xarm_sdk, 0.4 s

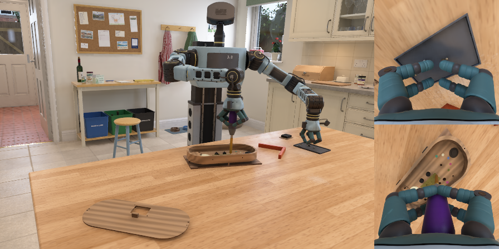R 553 -151 910, 0 1 -100, 77 64 1, 0, tips 19 -6 107, 19 8 107, -19 15 108, -19 -14 108. L 513 316 777, 0 2 -100, 97 -23 0, 8, tips 19 12 109, 19 -12 109, -19 -12 109, -19 12 109. Base. Camera 1630 -737 1228, -91 32 -25, 33 94 2
right.set_servo_cartesian([553.2, -151.2, 909.7, 179.3, -0.5, 130.0])
right.set_gripper_position(0)
right.move_thumb(18.5, -5.6, 107.0)
right.move_index(18.6, 7.7, 106.8)
right.move_middle(-18.6, 15.2, 108.1)
right.move_ring(-18.6, -14.1, 108.1)
left.set_servo_cartesian([513.4, 315.8, 777.1, -179.9, -1.4, 76.6])
left.set_gripper_position(59)
left.move_thumb(18.6, 11.7, 108.7)
left.move_index(18.6, -12.2, 108.9)
left.move_middle(-18.6, -11.9, 108.8)
left.move_ring(-18.6, 11.7, 108.8)
base.move(0.0, 0.0, 0.0)

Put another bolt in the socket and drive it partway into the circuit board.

right.set_servo_cartesian([552.7, -151.6, 908.1, 179.3, -0.5, 130.0])
right.move_thumb(18.5, 1.5, 99.4)
right.move_index(18.6, -4.8, 94.8)
right.move_middle(-18.6, -1.0, 94.6)
right.move_ring(-18.6, 1.2, 95.8)
left.set_servo_cartesian([513.2, 315.9, 777.1, -180.0, -1.3, 76.7])
left.set_gripper_position(60)
left.move_thumb(18.6, 11.6, 108.8)
left.move_middle(-18.6, -11.8, 108.9)
left.move_ring(-18.6, 11.6, 108.9)
base.move(0.0, -0.1, 0.0)
